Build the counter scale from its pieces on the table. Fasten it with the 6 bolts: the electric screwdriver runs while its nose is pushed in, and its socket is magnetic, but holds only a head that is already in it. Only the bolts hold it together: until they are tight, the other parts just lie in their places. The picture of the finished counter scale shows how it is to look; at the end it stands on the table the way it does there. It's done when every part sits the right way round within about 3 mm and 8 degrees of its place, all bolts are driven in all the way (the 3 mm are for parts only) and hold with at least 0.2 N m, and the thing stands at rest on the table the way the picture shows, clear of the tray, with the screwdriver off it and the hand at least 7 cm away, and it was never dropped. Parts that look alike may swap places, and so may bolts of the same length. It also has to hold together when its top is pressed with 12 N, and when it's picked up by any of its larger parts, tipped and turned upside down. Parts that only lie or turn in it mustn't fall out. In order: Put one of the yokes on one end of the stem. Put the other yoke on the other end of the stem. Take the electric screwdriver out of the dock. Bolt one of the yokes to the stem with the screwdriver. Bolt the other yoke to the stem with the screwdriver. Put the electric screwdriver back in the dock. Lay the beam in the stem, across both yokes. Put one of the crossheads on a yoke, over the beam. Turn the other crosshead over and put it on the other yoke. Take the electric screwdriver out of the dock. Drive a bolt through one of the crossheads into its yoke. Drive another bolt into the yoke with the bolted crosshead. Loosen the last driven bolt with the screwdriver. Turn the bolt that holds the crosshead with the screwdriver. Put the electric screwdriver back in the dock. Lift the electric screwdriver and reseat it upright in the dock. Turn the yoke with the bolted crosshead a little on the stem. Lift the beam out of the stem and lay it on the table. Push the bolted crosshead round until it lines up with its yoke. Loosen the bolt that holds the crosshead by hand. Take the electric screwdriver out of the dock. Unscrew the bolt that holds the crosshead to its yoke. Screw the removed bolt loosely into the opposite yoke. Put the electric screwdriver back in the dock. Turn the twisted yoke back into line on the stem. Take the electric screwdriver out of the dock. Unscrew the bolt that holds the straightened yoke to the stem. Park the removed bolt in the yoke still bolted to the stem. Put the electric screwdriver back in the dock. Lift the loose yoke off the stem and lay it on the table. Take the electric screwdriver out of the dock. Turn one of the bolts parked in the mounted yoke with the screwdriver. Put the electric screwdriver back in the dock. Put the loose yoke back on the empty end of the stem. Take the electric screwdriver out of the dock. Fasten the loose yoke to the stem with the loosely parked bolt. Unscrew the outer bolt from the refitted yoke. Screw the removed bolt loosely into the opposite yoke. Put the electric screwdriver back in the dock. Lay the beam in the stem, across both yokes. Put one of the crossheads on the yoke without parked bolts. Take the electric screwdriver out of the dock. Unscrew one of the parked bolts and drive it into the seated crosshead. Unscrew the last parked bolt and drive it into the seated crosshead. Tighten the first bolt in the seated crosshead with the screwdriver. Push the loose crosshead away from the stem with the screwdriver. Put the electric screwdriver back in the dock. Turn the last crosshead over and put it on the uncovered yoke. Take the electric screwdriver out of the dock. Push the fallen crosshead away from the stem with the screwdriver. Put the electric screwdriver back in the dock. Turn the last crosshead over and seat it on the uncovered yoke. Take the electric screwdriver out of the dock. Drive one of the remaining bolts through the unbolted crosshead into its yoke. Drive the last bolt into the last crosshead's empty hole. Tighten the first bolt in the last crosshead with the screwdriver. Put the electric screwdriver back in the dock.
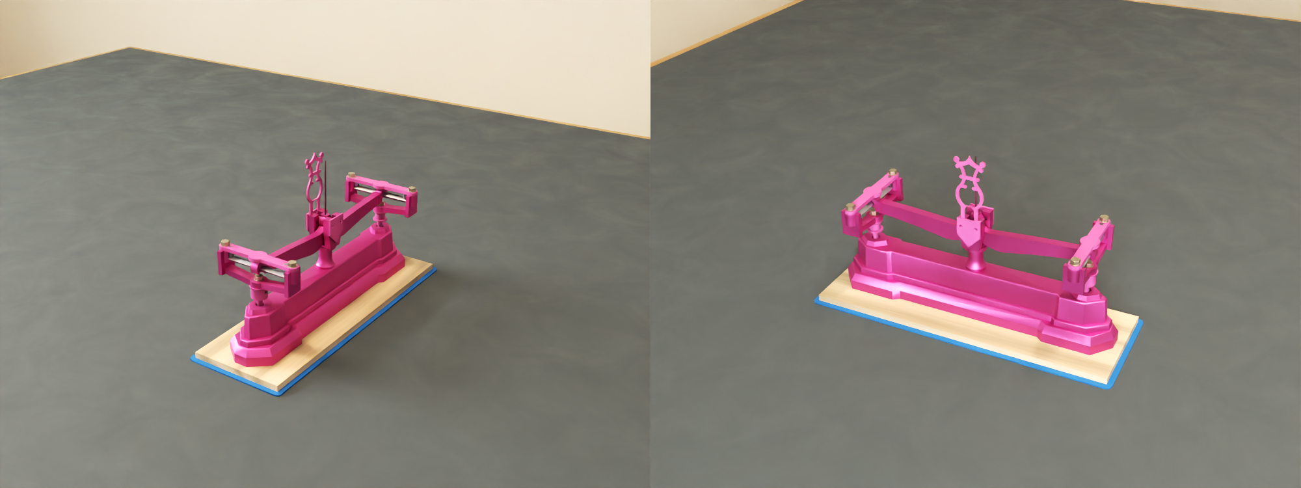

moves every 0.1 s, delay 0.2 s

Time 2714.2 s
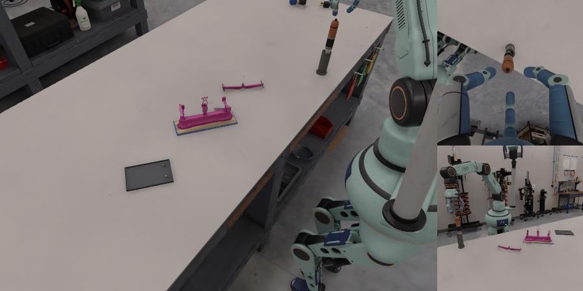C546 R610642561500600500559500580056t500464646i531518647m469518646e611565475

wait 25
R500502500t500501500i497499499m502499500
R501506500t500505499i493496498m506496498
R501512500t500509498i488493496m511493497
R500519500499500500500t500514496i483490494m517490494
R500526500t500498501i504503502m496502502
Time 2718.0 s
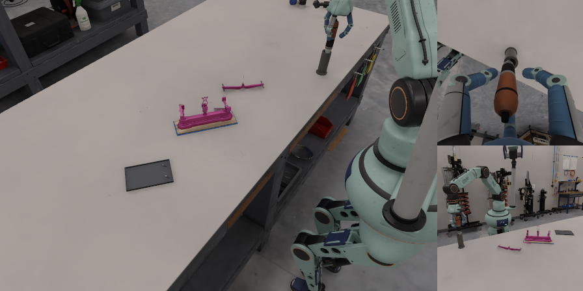C546 R611669561500600499559501580050t500467646i528517647m471516647e611572481

hold
R500501500
hold
hold
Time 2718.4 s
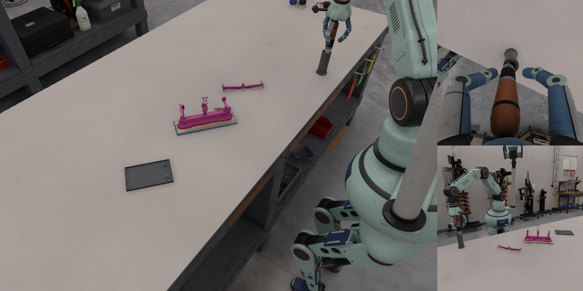C546 R610673561500600499559501580050t500467646i529517647m471516647e610574482

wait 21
R500501501
hold
R500503500
R500504500
R500504500
R500504500
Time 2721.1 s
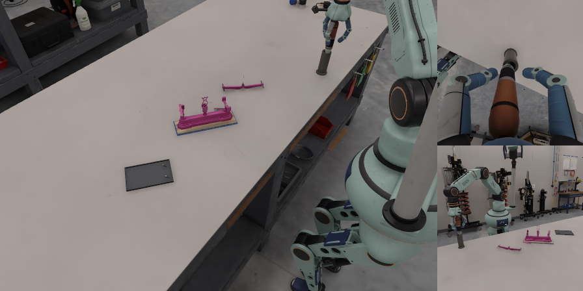C546 R610673561500600499559501580050t500467646i529517647m471516647e610575482

R500504500
R500504500
Rt500501500i498499499m503499499
R500504500t500510497i487492495m513492495
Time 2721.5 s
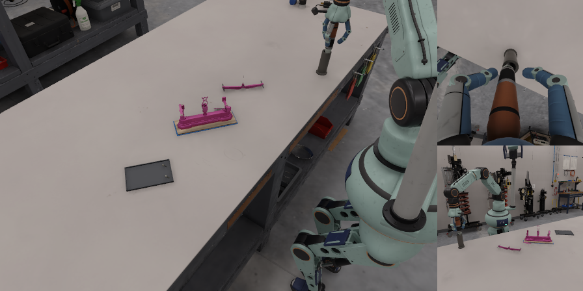C546 R610674561500600499559501580050t500467646i529517647m471516647e610575482

Rt500520493i475485488m525485488
Rt500526488i469482481m531482481
Rt500497502i509505505m491506505
Rt500496503i513508507m487508507
